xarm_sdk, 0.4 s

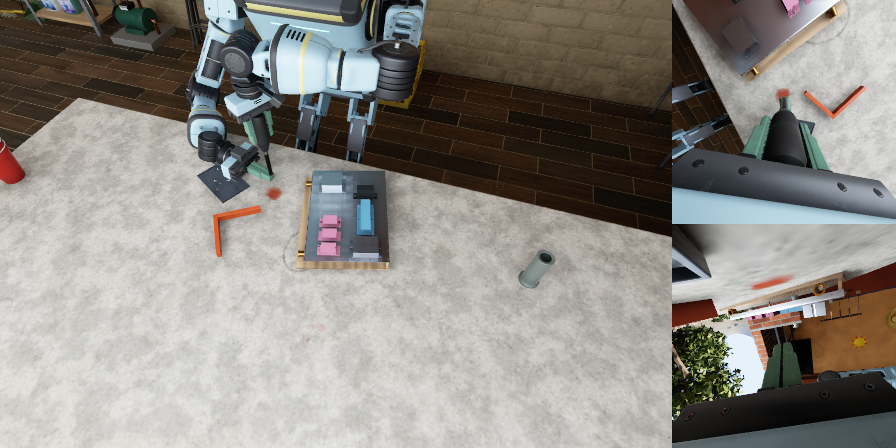R 472 6 83, 18 98 -9, -98 18 0, 1. L 473 14 234, 0 1 -100, 87 -48 0, 37. Base. Camera 1093 458 857, -55 -23 -81, -34 94 -3
right.set_servo_cartesian([472.2, 5.5, 82.5, -179.1, 85.0, -99.3])
right.set_gripper_position(9)
left.set_servo_cartesian([473.0, 13.7, 233.8, 180.0, -0.5, 61.0])
left.set_gripper_position(287)
base.move(0.0, 0.0, 0.0)

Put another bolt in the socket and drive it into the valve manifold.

right.set_servo_cartesian([472.0, 5.7, 82.4, -178.3, 85.0, -98.5])
right.set_gripper_position(0)
left.set_servo_cartesian([472.5, 13.4, 234.2, 180.0, -0.4, 76.8])
left.set_gripper_position(211)
base.move(0.0, -0.1, 0.0)
